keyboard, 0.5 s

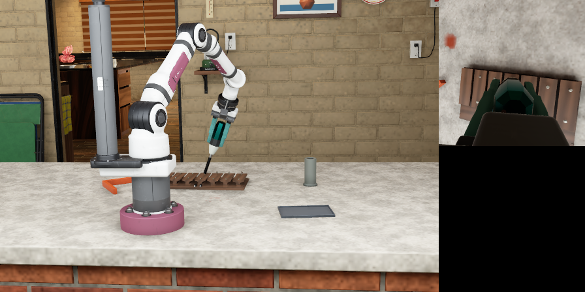R -20 346 1973, -27 90 35, 93 34 -14, 33. Camera 487, 0 18 98, 100 2 0

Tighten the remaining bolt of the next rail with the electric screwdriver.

> d6 r10 e1 j3 x33
